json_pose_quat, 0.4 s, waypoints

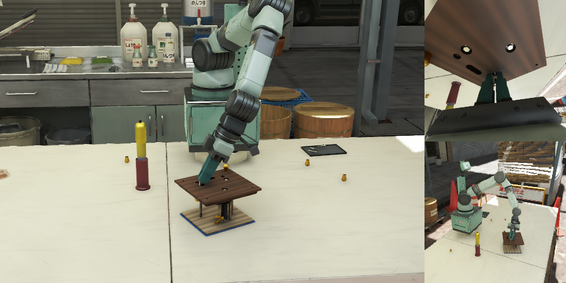R 490 -101 128, 1 -46 -89, 100 1 1, 11. Camera 1838 -210 707, -94 9 -33, 9 100 1
{"arm": {"position": [0.490, -0.101, 0.128], "rotation": [0.169, 0.686, 0.689, -0.162], "gripper": 0.011}}

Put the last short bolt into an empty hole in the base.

{"arm": {"position": [0.488, -0.098, 0.126], "rotation": [0.167, 0.686, 0.689, -0.163], "gripper": 0.000}}
